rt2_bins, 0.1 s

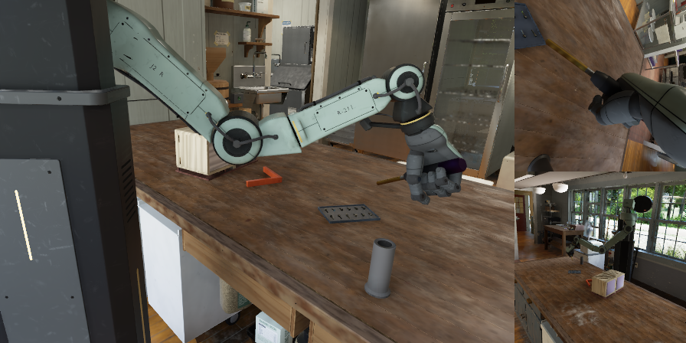R 20 -697 134, -49 9 -87, 37 -88 -29, 0, tips 44 75 124, 27 48 79, 7 48 78, -13 43 73. Base. Camera -622 -312 425, 95 -3 -32, -3 -100 2

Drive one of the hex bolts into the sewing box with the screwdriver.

0 139 130 123 137 128 118 255 128 128 128 128 128 128 128 128 128 128 128 128 128 128 128
